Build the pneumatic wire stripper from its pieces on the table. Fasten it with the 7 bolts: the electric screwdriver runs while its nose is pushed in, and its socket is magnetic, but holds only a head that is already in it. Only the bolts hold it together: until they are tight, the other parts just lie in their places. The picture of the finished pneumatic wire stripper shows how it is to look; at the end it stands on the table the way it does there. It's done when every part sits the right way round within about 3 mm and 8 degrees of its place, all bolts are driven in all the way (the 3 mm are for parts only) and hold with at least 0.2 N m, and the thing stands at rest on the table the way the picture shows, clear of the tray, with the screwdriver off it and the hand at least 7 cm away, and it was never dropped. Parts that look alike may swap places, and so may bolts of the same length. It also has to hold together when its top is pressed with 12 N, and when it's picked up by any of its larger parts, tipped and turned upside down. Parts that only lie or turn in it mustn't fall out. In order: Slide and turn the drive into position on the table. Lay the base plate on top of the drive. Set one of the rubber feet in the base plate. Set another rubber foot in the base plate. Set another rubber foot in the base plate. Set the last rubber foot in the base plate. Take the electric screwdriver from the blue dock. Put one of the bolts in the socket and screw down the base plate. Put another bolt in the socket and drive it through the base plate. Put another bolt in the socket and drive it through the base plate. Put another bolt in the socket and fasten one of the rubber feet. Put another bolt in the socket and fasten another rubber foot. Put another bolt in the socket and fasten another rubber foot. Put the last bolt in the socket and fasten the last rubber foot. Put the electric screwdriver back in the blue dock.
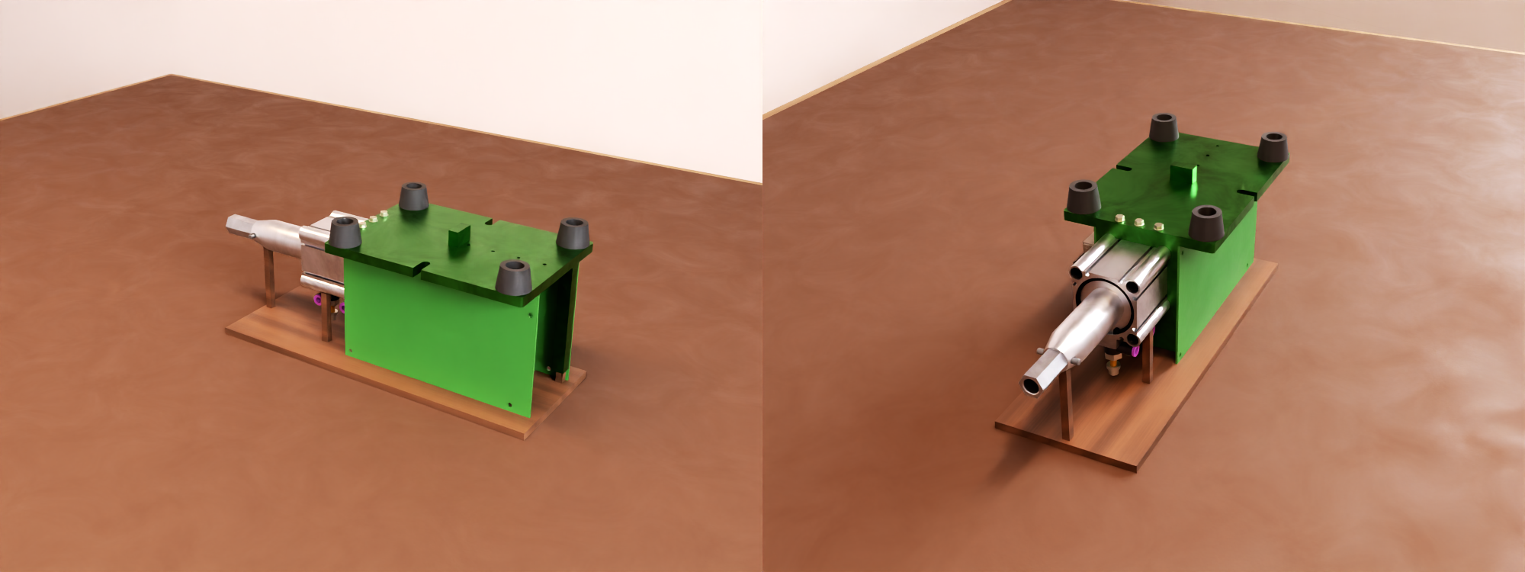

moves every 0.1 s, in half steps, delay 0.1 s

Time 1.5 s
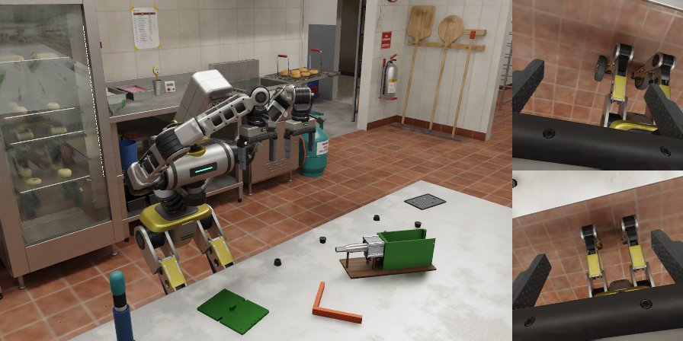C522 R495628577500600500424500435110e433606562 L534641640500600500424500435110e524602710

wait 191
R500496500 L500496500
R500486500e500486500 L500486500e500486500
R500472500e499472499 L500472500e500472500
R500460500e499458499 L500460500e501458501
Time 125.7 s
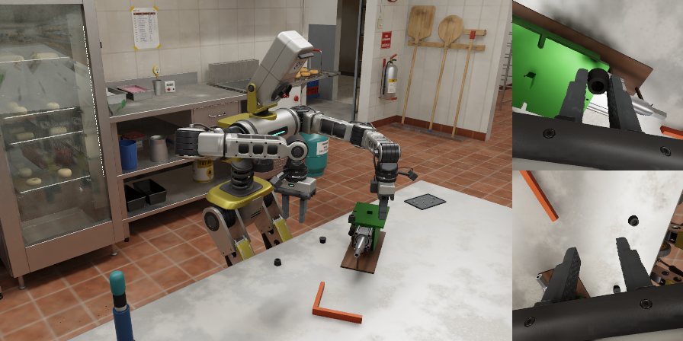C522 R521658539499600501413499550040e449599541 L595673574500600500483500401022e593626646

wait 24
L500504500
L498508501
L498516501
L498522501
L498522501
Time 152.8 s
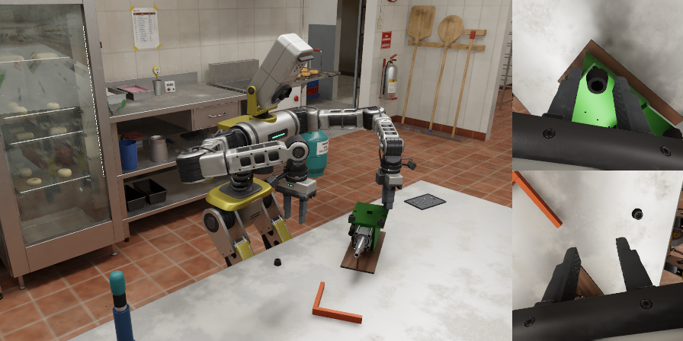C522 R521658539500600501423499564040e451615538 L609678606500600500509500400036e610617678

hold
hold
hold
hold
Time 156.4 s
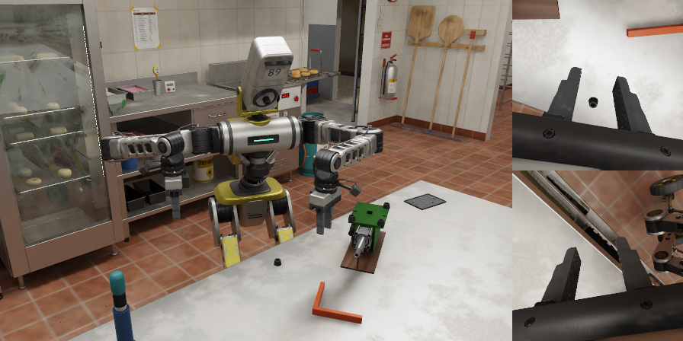C522 R430658552500600500487500599040e377620598 L540668541500600500439500421036e585617598

R494500505 L492500498500502500500 B500500415
R495500503 L494500499500502500500 B500500414
B500500414
L498500500 B500500414
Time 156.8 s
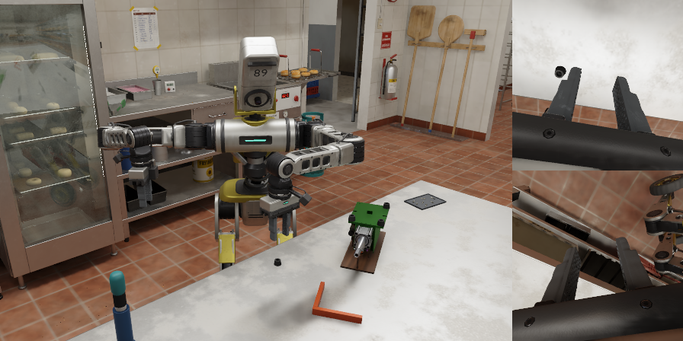C522 R403658572501600500515500599040e364620631 L506668533500600500420500440036e564617576

L500500500 B500500415
R502500500 L502500500 B500500417
R504500498 L506500500 B500500419
R503500493500498500500 L508500499 B500500421
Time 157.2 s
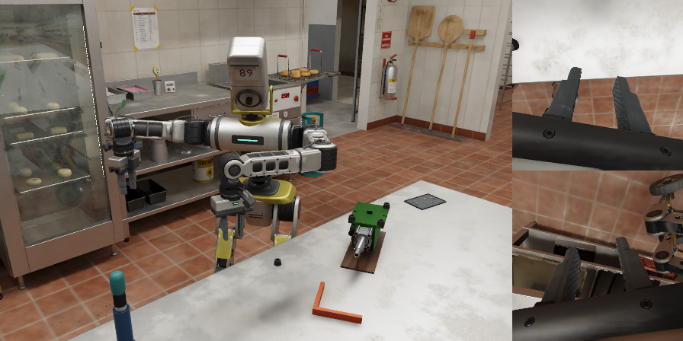C522 R384658598501600500539500592040e361620664 L473668533500600500407500463036e540617560

R504500491 L508500498500498500500 B500500424
R504500491500498500500 L510500497 B500500427
R505500490 L511500496500496500500 B500500431
R504500488501496502500 L513500495 B500500435
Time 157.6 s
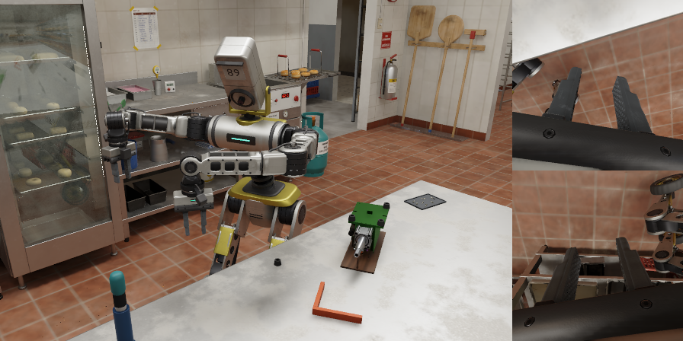C522 R373658623501600500558500581040e365620692 L446668540500600500401500484036e517617552

R504500485 L515500495501496502500 B500500439
R505500484502496499500 L517500494 B500500444
R504500484502496499500 L516500491500496500500 B500500449
R503500482500496500500 L517500489500496500500 B500500454
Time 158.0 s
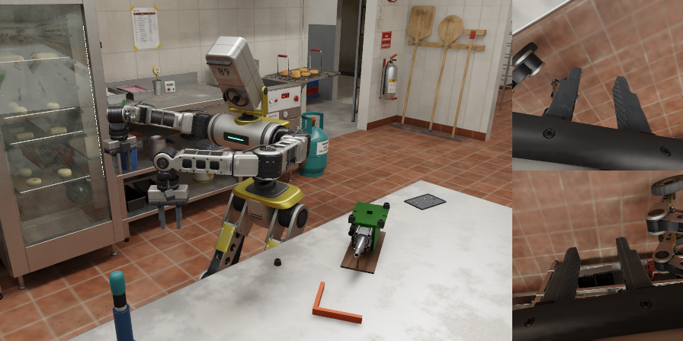C522 R368658642500600500571500571040e372619712 L428668549500600501400500500036e500617548

R503500479500496500500 L518500488500494500500 B500500460
R503498478500494500500 L519500489500494500500 B500500466
R502500476500494500500 L520500487500496500500 B500500472
R501500476500494500500 L521500485500496500500 B500500478
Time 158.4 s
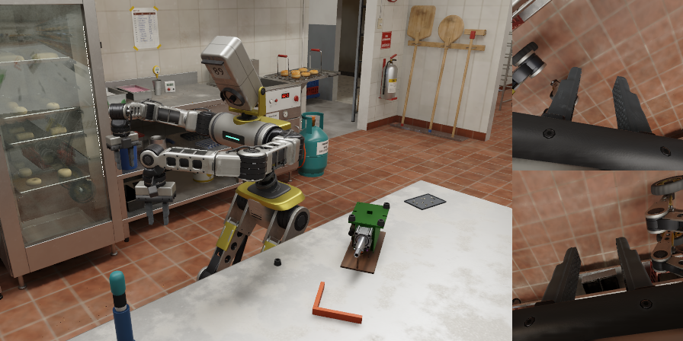C522 R367658653501600500576499564040e377618723 L418668556500600500400500508036e489617546

R502500475500494500500 L521500485500494500500 B500500484
R502500475500494500500 L521500484500494500500 B500500491
R501500475500494500500 L521500484500494500500
R501500477499494501500 L519500485500494500500
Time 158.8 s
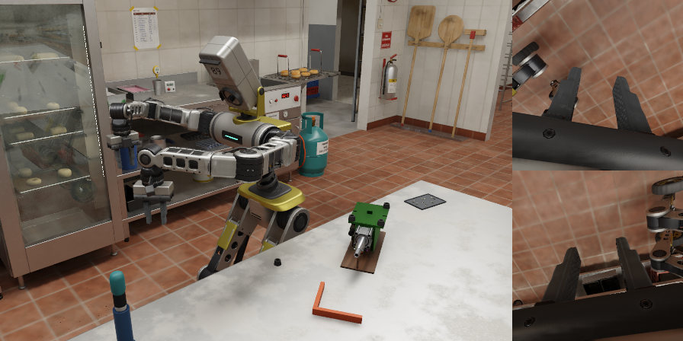C522 R367658654501600500577499564040e378618724 L417668556500600500400500510036e488617544

R501500483 L515500489500496500500
R500500492500498500500 L507498496
R500500497
L501500499
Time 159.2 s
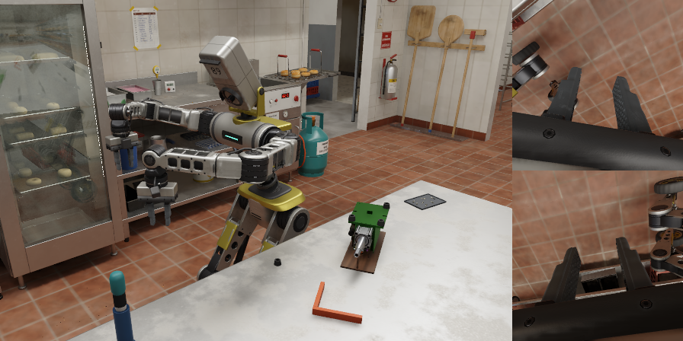C522 R367658651500600500575500566040e377617721 L420668554500600500400500507036e491617542

R500500500
hold
R500500497
hold
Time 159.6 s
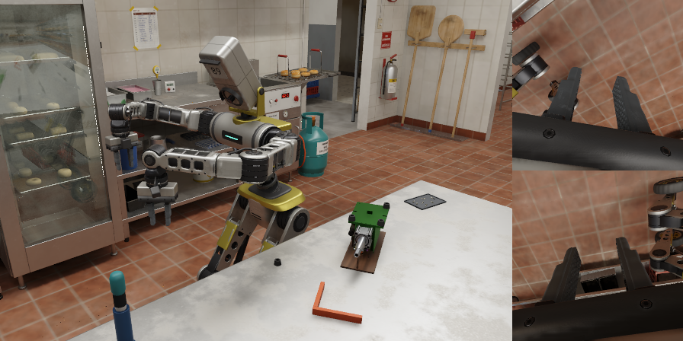C522 R367658650500600500575500566040e377617720 L420668554500600500400500507036e492617542

R500500500
hold
B507500499
R500500503 L499500501 B521500496
R497502506500502500500 L491502502500502500500 B537500493
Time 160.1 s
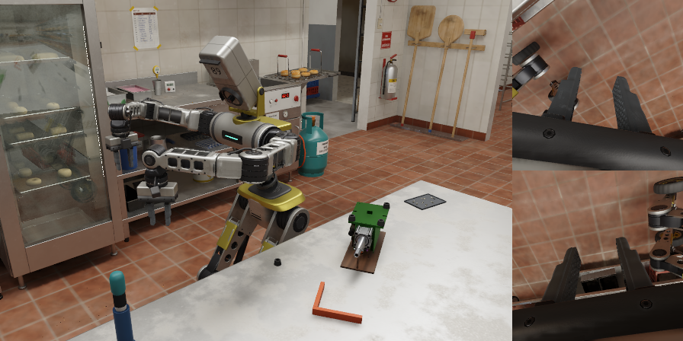C522 R367657650500600500575500566040e376617720 L420668553500600500400500507036e491617542

R495504507 L489504502 B549500491
R498502507 L491502502 B553499491
R500500506 L494500503 B549499491
R500498503 B538500493
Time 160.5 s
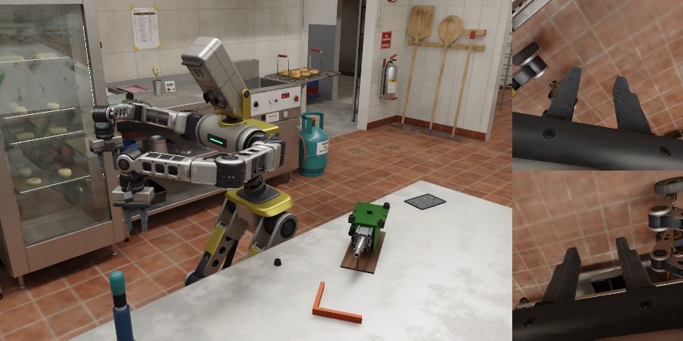C522 R352658642500600500577500564040e364617712 L402668543500600500401500510036e473617530

R501498499 L506498500 B522500496
R504498493 L510498496
R504498493500498500500 L510498496
R502498493 L507498499500498500500
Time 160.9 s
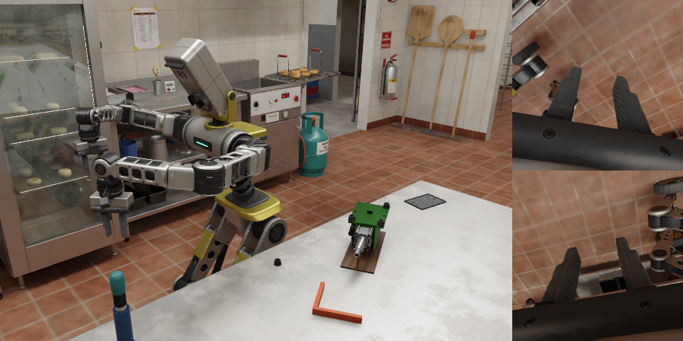C522 R343658636500600500578500563040e356617706 L392668537500600500401500512036e463617523

L504500496
hold
hold
hold
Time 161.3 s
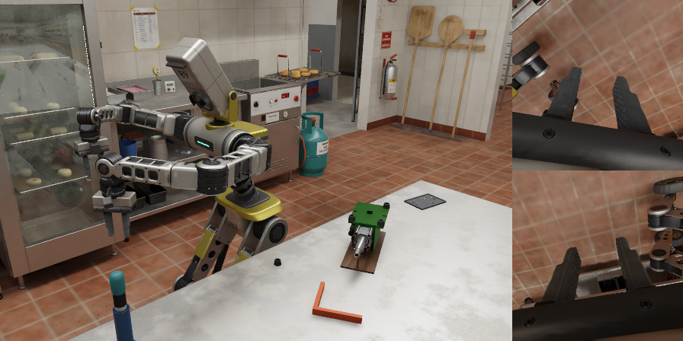C522 R344658636500600500577499563040e356617705 L393668537500600500401500511036e464617523

hold
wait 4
R500500497 L501500499 B500500504
R500500492500498500500 L507500496500498500500 B500500510
R502500482500496500500 L514500489500496500500 B500500517
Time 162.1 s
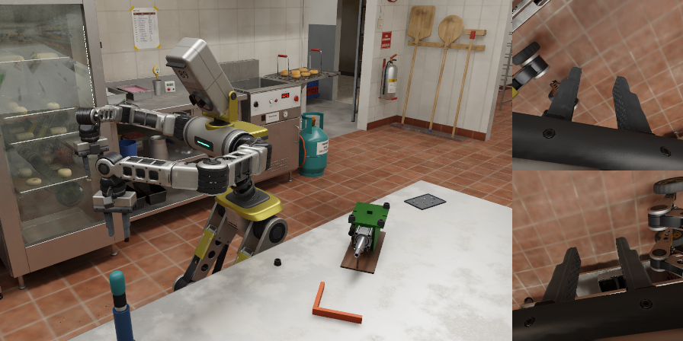C522 R344658634501600500577500564040e356617705 L394668536500600500400500510036e464617523

R502500476500494500500 L520500486500494500500 B500500524
R502500473500494500500 L523500484500494500500 B500500532
R505500472500494500500 L525500483500494500500 B500500538
R505500472500494500500 L527500485500494500500 B500500544
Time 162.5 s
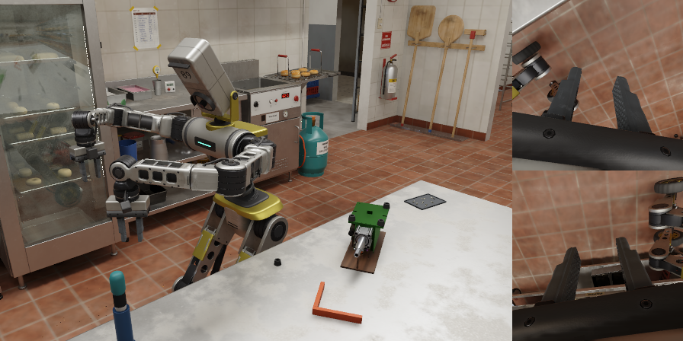C522 R346658619501600500569499573040e350617692 L407668528500600500400500498036e477618521

R506500475500494500500 L524500489500494500500 B500500550
R507500475500494500500 L524500489500494500500 B500500557
R508500476500494500500 L523500491500494500500 B500500562
R510500478500494500500 L524500493500494500500 B500500566
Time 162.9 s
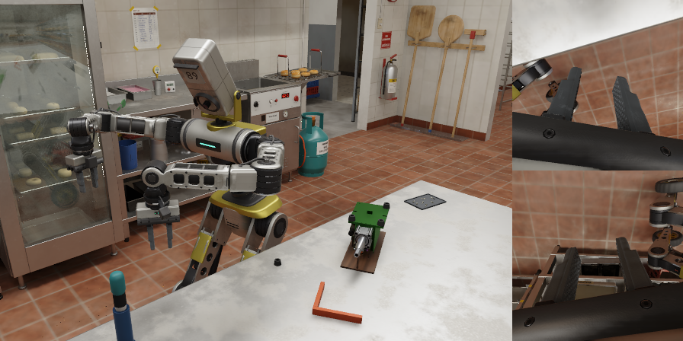C522 R352658595501600501553499585040e344616669 L432668518500600500403500477036e500618523

R508498482498496501500 L520500496 B500500570
R508500485498496501500 L518500496502496499500 B500500574
R509500485500496500500 L518500497502496499500 B500500578
R511500488500496500500 L516500498500496500500 B500500581
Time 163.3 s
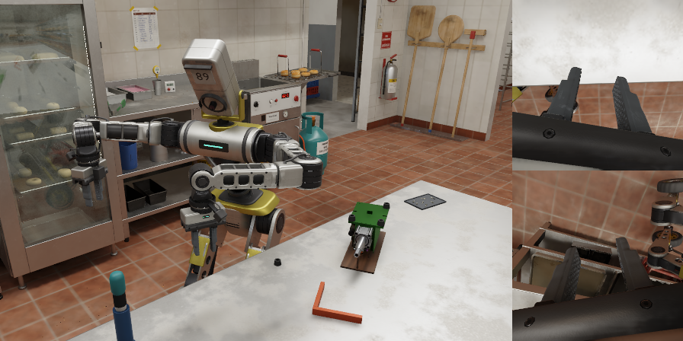C522 R367658568501600500530500595040e341616638 L463668512500600500411500454036e528618533

R510500491 L513500500 B500500583
R506500492500498500500 L511500502500498500500 B500500584
R505500495500498500500 L507500503 B500500584
R504500498 L504500502500498500500 B500500585
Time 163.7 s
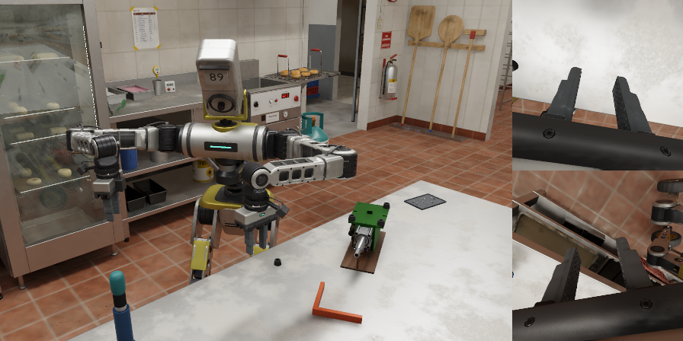C522 R391658543500600501503499600040e348616604 L498668515499600500427500432036e556618552

B500500585
L502500500 B500500584
L498500500 B500500582
R496500501 L496500497 B500500579
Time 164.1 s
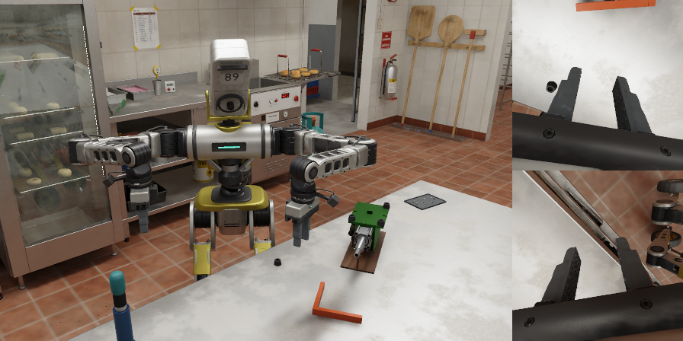C522 R418658527500600501478499597040e361615574 L529668527499600500446499416036e576618577

R493500505500502500500 L493500496500502500500 B500500577
R489500503 L491500495 B500500573
R489500502500502500500 L489500494501504498500 B500500569
R486500503500504500500 L489500491501504498500 B500500565
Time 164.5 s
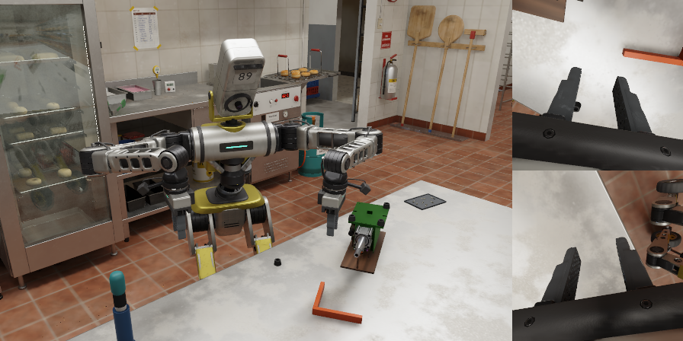C522 R444658518500600501457499590040e378616552 L552668542499600500466499406036e587618602

R483500503500504500500 L488500488500504500500 B500500561
R482500504500504500500 L487500486500504500500 B500500555
R480500502498504499500 L485500486500504500500 B500500549
R477500502500506500500 L484500485500506500500 B500500542
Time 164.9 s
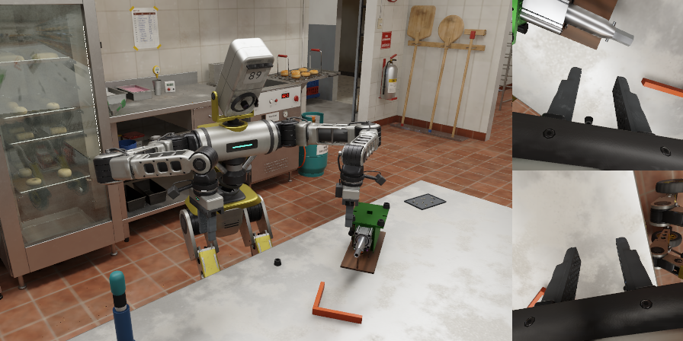C522 R462658516500600501444499583040e393616538 L565668556500600500480500402036e591618621

R474500502500506500500 L482500480500506500500 B500500536
R474500501500506500500 L483500480500506500500 B500500530
R474500500500506500500 L483500479500506500500 B500500523
R472500500500506500500 L484500479500506500500 B500500515
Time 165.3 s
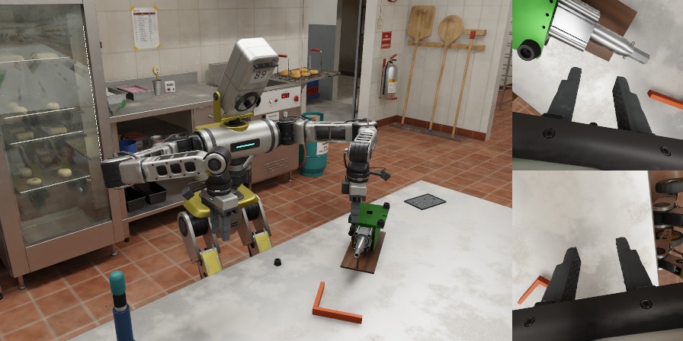C522 R470658516500600500440500580040e401617532 L570668562500600500486500401036e590618631

R472500499500506500500 L481500476500506500500 B500500508
R472500499500506500500 L480500477500506500500
R476500500500506500500 L483500480500506500500
R483500501500504500500 L488500487
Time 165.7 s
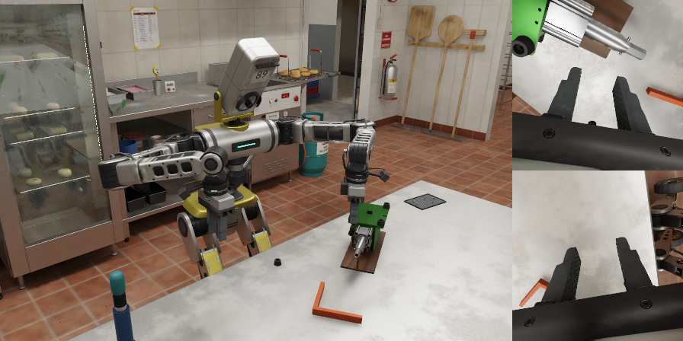C522 R467658516500600500441500581040e399618532 L568668559500600500483500401036e588618629

R489500501 L494500492500502500500
hold
hold
hold
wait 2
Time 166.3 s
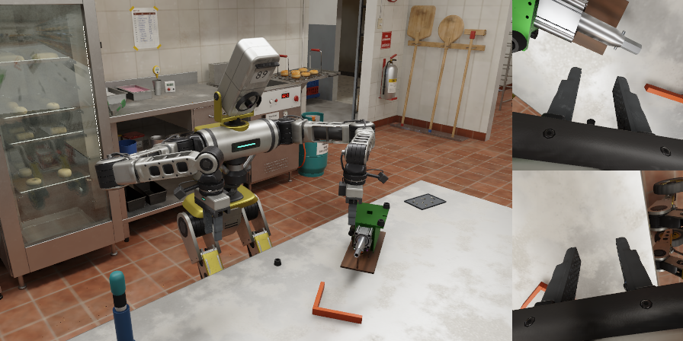C522 R465658516500600500442500582040e396618533 L567668557500600500482500402036e587618627

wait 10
R497498497 L497502500
R489496491500496500500 L487504499500496500500
R479492482500490500500 L470508501500490500500
R464486466500482500500 L448514502500482500500
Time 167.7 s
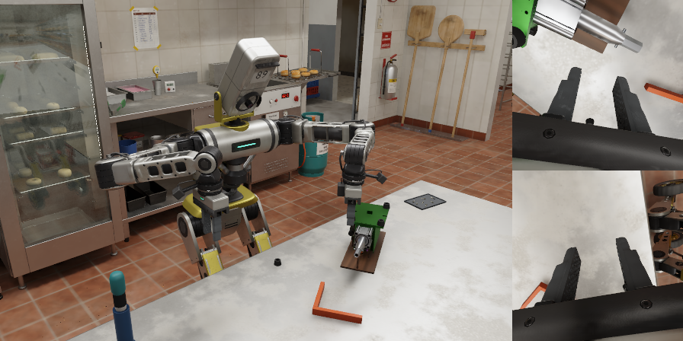C522 R463657515500600500441500581040e396618534 L565669557500600500484500401036e587618626

R450480454500476500516 L431520503500474500504
R437478445500472500500 L415526503500470500500
R431478439500470500500 L406528500500468500500
R429476435500468500500 L402530502500466500500
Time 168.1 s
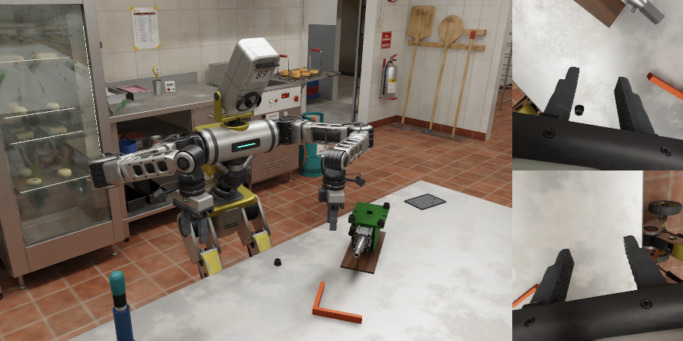C522 R452653504500600501427500568056e391619536 L549673558500600500503500400040e584620623

R428476434499466502500 L404532503500466500500
R426478433499466502500 L405534505500466500500
R429480432500468500500 L408538505499464502500
R429480432500468500500 L411542504500464503500
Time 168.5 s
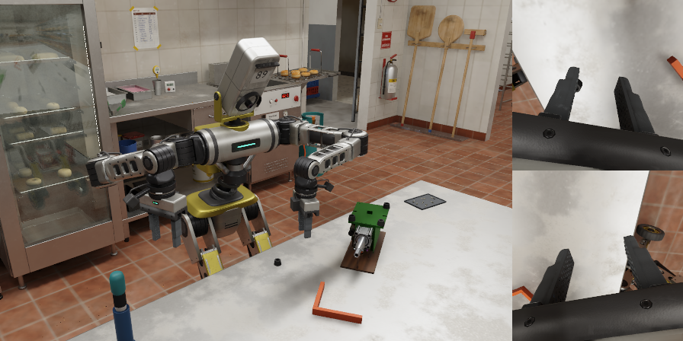C522 R436648490500600501413500549056e389618538 L529680559500600500528500404040e578622614

R428484434499466502500 L418544505500466500500
R426490435499466502500e514484493 L434544503500470500500
R429498438497468500500 L453542502500476500500
R443504447497472500500 L473530500499482502500
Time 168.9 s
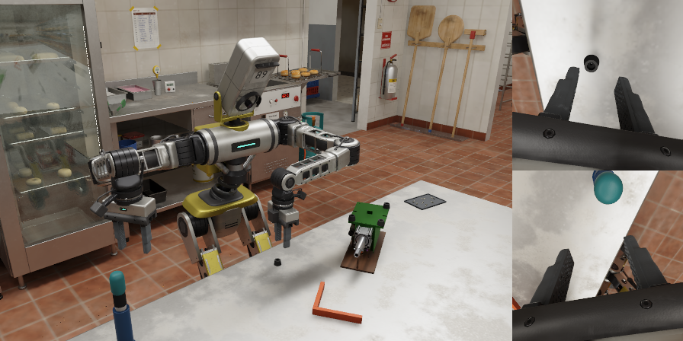C522 R420645476501600502404500526056e391616537 L513690560500600500550500413040e570627605

R456512459499476502500 L487518502499488502500
R473512473497482503500 L496508502
R486510485497490503500
R495506493499496502500
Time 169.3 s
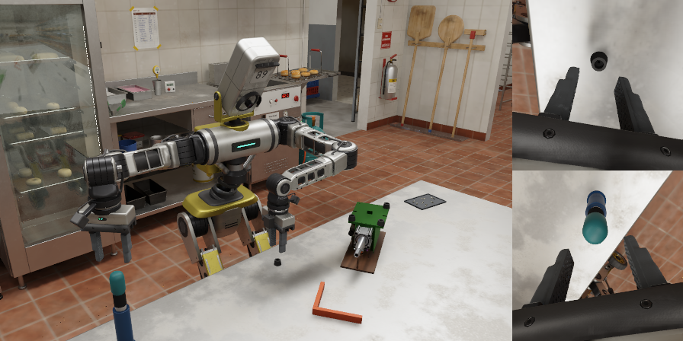C522 R412647469500600501401500511056e394615535 L510693560499600500556500417040e567630604

hold
R501500498
hold
hold
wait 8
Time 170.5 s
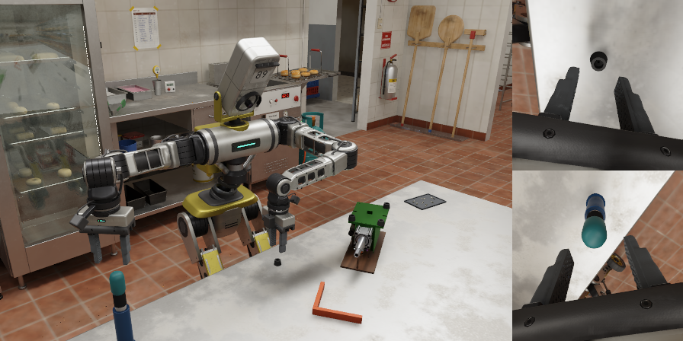C522 R412648468500600500401500510056e395615534 L510693560499600500556500417040e567630604

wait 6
L500504500
L500514500
L501526498
L503542497
L503550497
